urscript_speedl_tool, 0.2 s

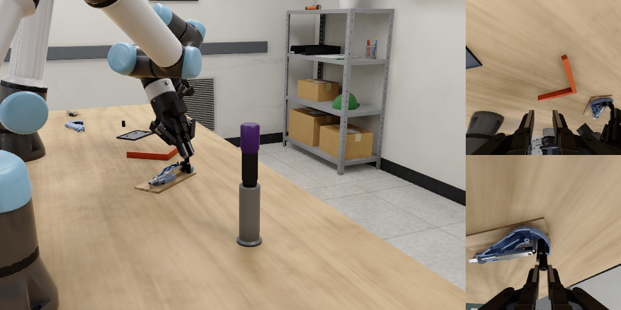R -128 330 1169, 40 84 -38, 68 0 73, 12. L -221 267 1425, -35 82 -46, 79 -1 -61, 28. Camera 1163, 0 29 96, 100 0 0

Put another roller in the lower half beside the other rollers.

speedl(in_tool([0.010, -0.001, 0.016, 0.00, 0.00, 0.00]), a=5) # right
rq_move(255) # right
speedl(in_tool([0.000, 0.000, 0.000, 0.00, 0.00, 0.00]), a=5) # left
rq_move(170) # left
